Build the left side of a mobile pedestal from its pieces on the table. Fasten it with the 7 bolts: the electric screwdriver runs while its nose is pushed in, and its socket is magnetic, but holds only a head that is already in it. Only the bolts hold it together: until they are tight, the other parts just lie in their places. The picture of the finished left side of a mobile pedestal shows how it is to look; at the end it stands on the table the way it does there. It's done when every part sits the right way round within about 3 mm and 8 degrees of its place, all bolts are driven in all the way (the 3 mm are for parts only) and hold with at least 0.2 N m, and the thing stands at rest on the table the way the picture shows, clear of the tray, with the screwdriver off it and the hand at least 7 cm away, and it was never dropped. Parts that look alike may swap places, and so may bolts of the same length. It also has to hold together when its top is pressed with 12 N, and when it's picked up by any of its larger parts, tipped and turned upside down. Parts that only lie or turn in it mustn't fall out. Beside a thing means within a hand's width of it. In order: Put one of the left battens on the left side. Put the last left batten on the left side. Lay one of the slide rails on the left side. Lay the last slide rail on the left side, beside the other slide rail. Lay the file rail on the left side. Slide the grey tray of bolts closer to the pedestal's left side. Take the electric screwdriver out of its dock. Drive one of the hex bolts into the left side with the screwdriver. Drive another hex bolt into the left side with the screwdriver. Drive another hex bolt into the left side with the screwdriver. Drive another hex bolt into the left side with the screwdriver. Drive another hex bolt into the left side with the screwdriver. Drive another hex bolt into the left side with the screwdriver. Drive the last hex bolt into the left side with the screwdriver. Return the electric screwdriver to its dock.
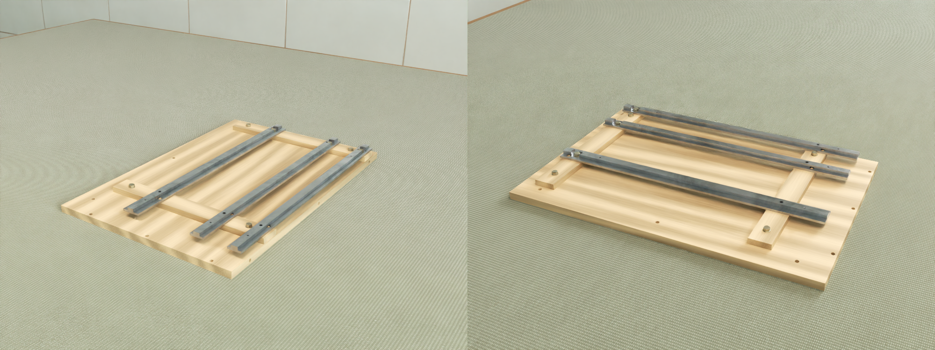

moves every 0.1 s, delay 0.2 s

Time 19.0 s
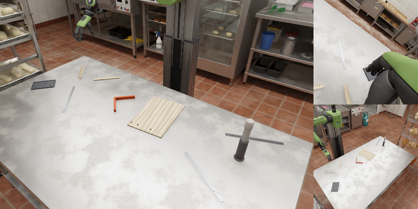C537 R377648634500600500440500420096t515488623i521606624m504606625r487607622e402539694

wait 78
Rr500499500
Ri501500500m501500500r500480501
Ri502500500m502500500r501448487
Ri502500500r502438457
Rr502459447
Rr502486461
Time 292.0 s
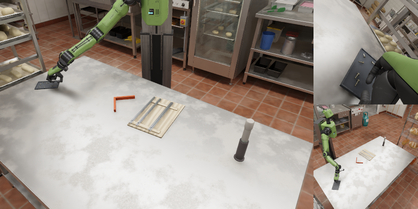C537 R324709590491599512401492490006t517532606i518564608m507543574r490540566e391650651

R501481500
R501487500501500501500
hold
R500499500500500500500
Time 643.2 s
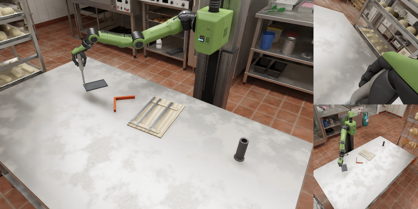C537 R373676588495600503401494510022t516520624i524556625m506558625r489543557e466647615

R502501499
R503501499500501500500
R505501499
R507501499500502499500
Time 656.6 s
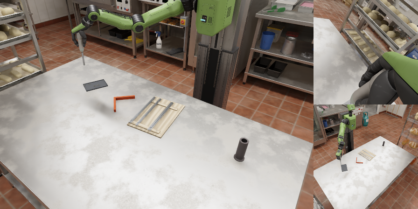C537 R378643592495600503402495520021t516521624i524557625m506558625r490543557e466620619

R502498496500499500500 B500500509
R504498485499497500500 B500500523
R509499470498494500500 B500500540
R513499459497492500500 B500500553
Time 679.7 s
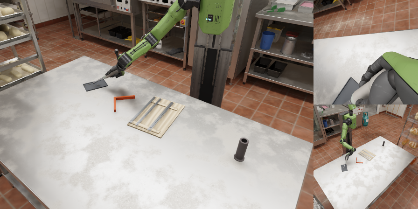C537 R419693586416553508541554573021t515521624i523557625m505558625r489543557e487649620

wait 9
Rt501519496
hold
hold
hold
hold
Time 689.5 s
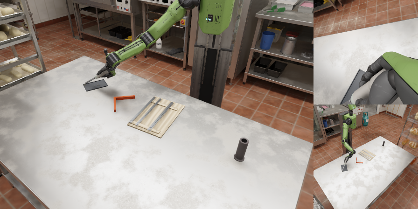C537 R406692584418556515550556566021t516521624i524557625m507559625r489543557e482644609

R508498501
R508498502502499500500
R506498503
hold
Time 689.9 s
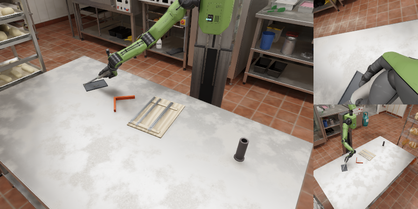C537 R409693584418555514549555568021t516521624i524557625m507559625r489543557e483645611

R501499500
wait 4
Rm499490495
hold
hold
hold
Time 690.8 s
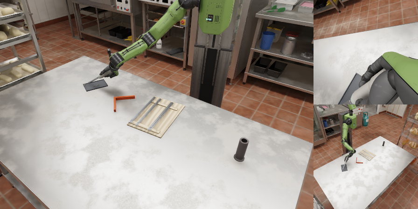C537 R410693585418555514549554569021t516521624i524557625m506559625r489543557e483646612

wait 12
R500499500500499500500
R499500502501497500500
R498501503501495500500
R497502504502495500500
R497502504502495500500
R497502504502495500500
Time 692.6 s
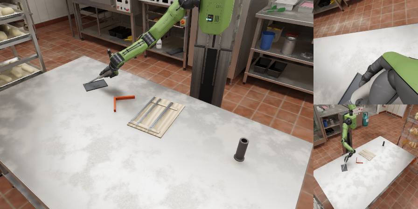C537 R409693586417555511545553572021t516521624i524557625m506559625r489543557e483646614

R497502503501495500500
R496503502
R495504501
hold
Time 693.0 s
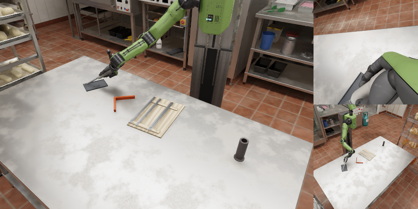C537 R407695587417555506540551576021t516521624i524557625m506559625r489543557e483646616

hold
hold
R500500499
hold
hold
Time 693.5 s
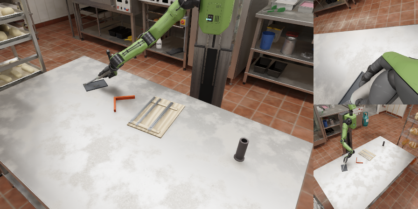C537 R406695587417555506540552576021t516521624i524557625m506558625r489543557e483646616

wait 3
R499500498
R498500498499500499500
hold
hold
R500500499
hold
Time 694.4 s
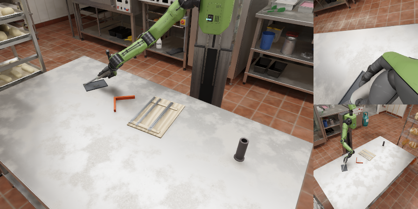C537 R405695587417555506540552575021t516521624i524557625m506558625r489543557e483645615

hold
hold
hold
Rt500519495
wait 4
R500500499i498493498
R499500499
R498500499500500499500
R497499500i499492497
hold
R498500499
R498500499500500499500i498493497
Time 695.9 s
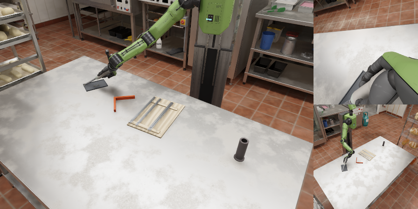C537 R405695587417555506540552575021t516521624i524557625m506558625r489543557e482645615

hold
hold
hold
hold
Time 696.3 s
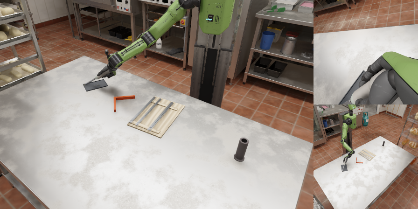C537 R405695587417556506541551576021t516521624i523557625m506558625r489543556e482645614

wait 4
R498501500
R497500500
R497499500
R497497500
R497496500501499500500
R497495500
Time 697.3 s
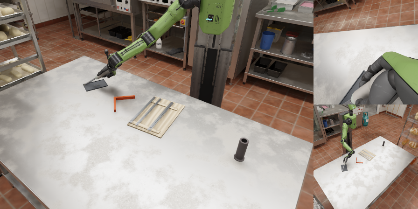C537 R404694587417556507541551576021t516522624i523557625m506559625r489543556e482645614

R497495501t500518496
hold
R499497501
R500497501t501518496
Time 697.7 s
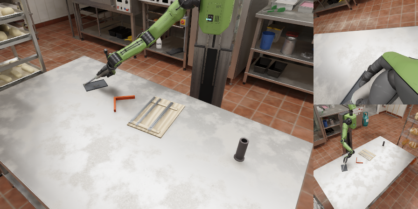C537 R404693587418557506540550577021t515522624i523557625m506559625r489543556e482644614

R503497501500500501500
R506498501
R507498500
R507498499501499500500
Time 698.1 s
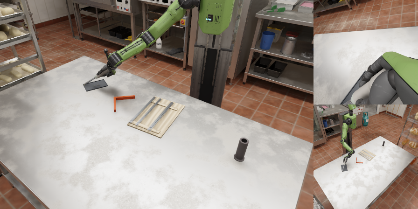C537 R405693587417556506540550577021t515521624i523557625m506559625r489543556e482645615

R507499499
R507501499500500500500
R507501500
R508499502501500500500
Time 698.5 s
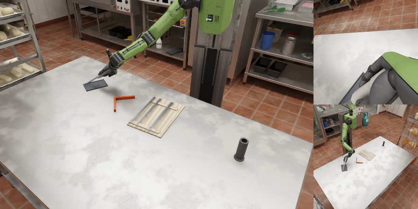C537 R407693587417556506539550577021t515521624i523557625m506559625r489543556e483646616

R507498504502499500500t501519496
R506498504502499500500
hold
hold
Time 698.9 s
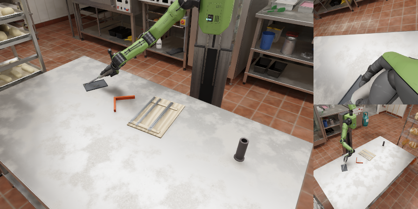C537 R410693588417556507539548579021t515522624i523557625m506559625r489543556e484646619

hold
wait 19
Rt502519495
hold
hold
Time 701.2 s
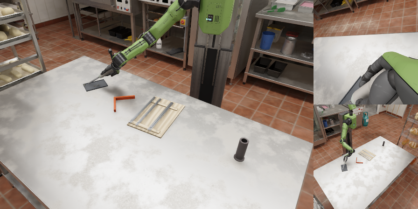C537 R410693588417556507539548579021t516522624i523557625m506559625r489543556e484646619

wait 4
Rt501518496
R501499499
R502498498499502501500
R502497498498503502500i499493498
R501497498497503503500
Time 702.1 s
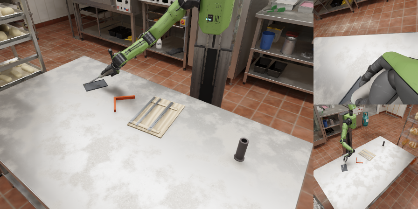C537 R410693588417556507539548578021t516522624i523557625m506559625r489543556e484646619

R501498499497504503500
R501498499497505503500t500519495
R502497499496506504500m499490496
R501496499495508505500
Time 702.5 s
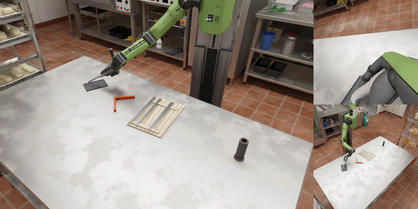C537 R411692588416553510542553574021t516522624i524557625m506559625r489543556e484646618

R501496500494510506500
R500497500493513508500
R500497501492514509500
R500496501492514509500
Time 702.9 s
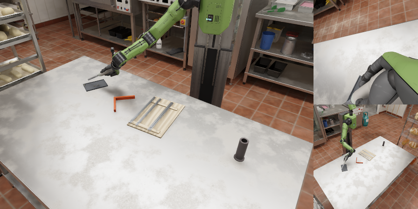C537 R411690588413546518546563562021t516522624i524557625m505559625r489543556e484646617

R500496501492514509500
R500497502492515509500
R500497502492515509500
R500496501492515509500
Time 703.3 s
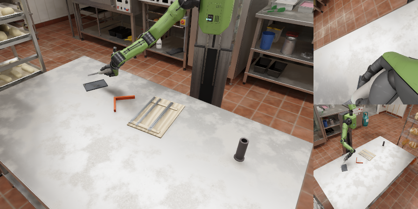C537 R410689590413537532548575544021t516522624i524557625m505559625r489543556e483646615

R500496501492515509500
R500496502492515509500
R499496501492514510500
R499496501492514510500t500518496
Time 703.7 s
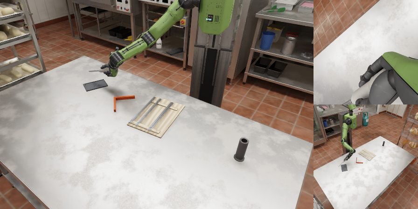C537 R410687591417530547545586525021t516522624i524557625m505559625r489543556e482645613

R500496501492515509500
R500496501493515509500
R500495501493515509500
R500495501493515509500
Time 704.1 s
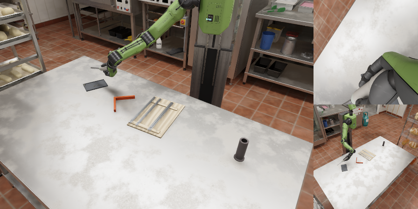C537 R410686592425525561536593506021t516522624i524557625m505559625r489543556e481644612

R500496501493515509500
R499496501493514510500i499492497
R499496500493515510500
R499496501493515510500
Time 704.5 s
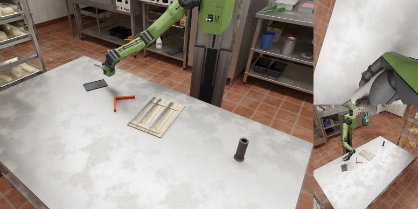C537 R410684593436522574523597490021t516522624i524557625m505559625r489543556e480642610

R499495501493515509500i498493497
R499495500493515509500
R499495500493515509500
R499496501493515510500
